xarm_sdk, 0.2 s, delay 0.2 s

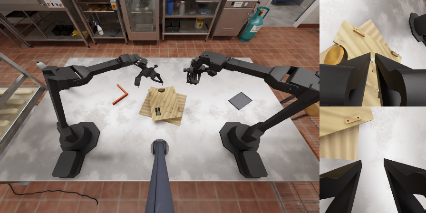R 396 -183 907, 25 10 -96, 96 -11 24, 30. L 379 -8 904, -19 -71 -68, -76 -33 56, 6. Head 0 60. Camera -93 0 1412, 50 0 -87, 0 -100 0
right.set_servo_cartesian([396.4, -182.5, 906.6, 165.8, -7.3, 85.6])
right.set_gripper_position(383)
left.set_servo_cartesian([378.6, -8.5, 904.2, 140.6, -28.7, -45.4])
left.set_gripper_position(79)
head.move(0.0, 59.9)

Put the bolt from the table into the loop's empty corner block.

right.set_servo_cartesian([399.0, -202.8, 904.0, 170.6, -9.8, 70.3])
left.set_servo_cartesian([389.5, -41.1, 883.5, 155.7, -35.5, -58.1])
left.set_gripper_position(0)
